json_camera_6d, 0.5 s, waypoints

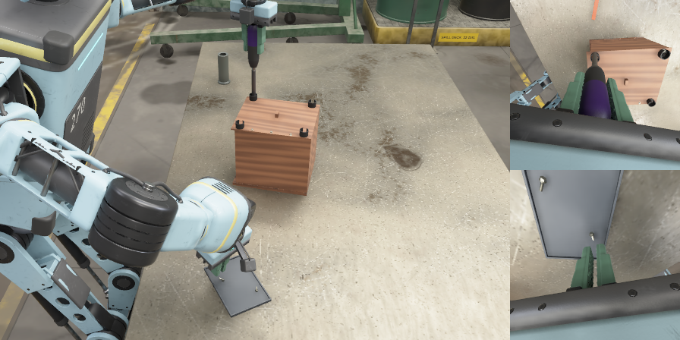R -80 215 1113, -17 67 72, -69 44 -57, 7. L -3 -322 1331, 0 80 60, 87 29 -39, 30. Base. Camera 881, 0 -80 -60
{"right": {"position": [-0.080, 0.215, 1.113], "rotation": [0.700, 0.600, -0.388, -0.692, 0.437, -0.574], "gripper": 0.007}, "left": {"position": [-0.003, -0.322, 1.331], "rotation": [0.486, -0.529, 0.696, 0.874, 0.291, -0.389], "gripper": 0.030}, "base": [0.000, 0.000, 0.000]}

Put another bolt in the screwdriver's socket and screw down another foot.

{"right": {"position": [-0.079, 0.214, 1.113], "rotation": [0.700, 0.600, -0.388, -0.692, 0.436, -0.575], "gripper": 0.008}, "left": {"position": [-0.003, -0.318, 1.334], "rotation": [0.484, -0.523, 0.701, 0.875, 0.291, -0.387], "gripper": 0.000}, "base": [0.000, 0.000, 0.000]}
